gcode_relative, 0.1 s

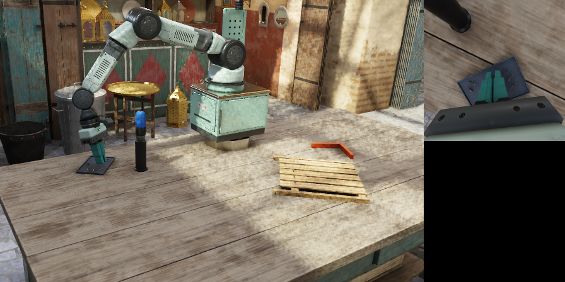R 4 -556 33, 21 15 -97, 59 -81 0, 6. Camera 1391 -1048 645, -77 54 -35, 56 83 4

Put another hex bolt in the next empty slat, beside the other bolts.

G91 G1 X-0.2 Y-0.6 Z-0.8 A-0.1 B0.0 C-6.2 S0.1
